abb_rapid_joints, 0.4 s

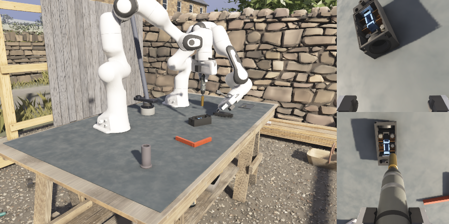R joints 18 -5 25 132 3 53 -21, 423 -14 284, 1 1 -100, 89 -46 0, 31. L joints 18 28 -8 128 62 68 -8, 478 159 73, -38 -72 -58, -62 67 -42, 71. Camera 1057 -1378 490, -52 81 -27, 84 54 2
T_ROB_R: MoveAbsJ [18.3,-5.2,24.9,131.7,3.2,52.8,-21.2], vmax, fine, tool0;
T_ROB_R: g_MoveTo 30.5;
T_ROB_L: MoveAbsJ [17.9,27.8,-8.5,128.4,61.7,67.7,-7.5], vmax, fine, tool0;
T_ROB_L: g_MoveTo 70.9;

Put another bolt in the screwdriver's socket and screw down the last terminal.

T_ROB_R: MoveAbsJ [18.3,-5.3,24.9,131.6,3.3,52.9,-21.3], vmax, fine, tool0;
T_ROB_R: g_MoveTo 0.0;
T_ROB_L: MoveAbsJ [13.7,25.5,-11.1,129.1,50.4,62.8,-37.7], vmax, fine, tool0;
T_ROB_L: g_MoveTo 10.2;
